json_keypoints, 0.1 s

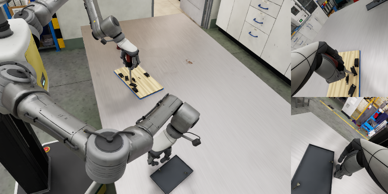R 516 -431 28, 1 -3 -100, -100 -7 -1, 0, tips 18 39 123, 19 63 124, 7 47 80, -11 43 71. L 541 107 135, -1 4 -100, -77 64 4, 19, tips 15 -31 134, 26 -66 135, 7 -66 135, -11 -47 60. Base. Camera 327 -848 794, 22 70 -67, 95 -30 0
{"right": {"points": [515.4, -427.3, 147.6, 526.4, -430.7, 27.8, 506.4, -432.0, 27.6], "thumb": [17.8, 39.3, 122.5], "index": [18.9, 63.1, 123.8], "middle": [6.8, 46.8, 79.6], "ring": [-10.6, 43.4, 71.2]}, "left": {"points": [542.2, 101.5, 254.6, 526.0, 119.3, 135.4, 556.0, 94.3, 134.0], "thumb": [15.3, -30.6, 134.0], "index": [25.9, -66.0, 134.7], "middle": [6.9, -65.9, 134.6], "ring": [-11.0, -46.9, 60.2]}, "base": [0.0, 0.0, 0.000]}

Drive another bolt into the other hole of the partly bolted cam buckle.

{"right": {"points": [515.5, -427.1, 147.7, 526.5, -430.5, 27.8, 506.4, -431.8, 27.7], "thumb": [17.8, 39.9, 122.5], "index": [18.8, 62.3, 123.6], "middle": [6.4, 46.8, 79.8], "ring": [-10.6, 43.7, 70.5]}, "left": {"points": [542.3, 101.9, 252.7, 531.5, 115.0, 133.2, 550.1, 99.4, 132.3], "thumb": [11.3, -61.6, 122.1], "index": [23.2, -51.8, 129.6], "middle": [6.9, -53.9, 129.5], "ring": [-11.0, -47.0, 60.2]}}
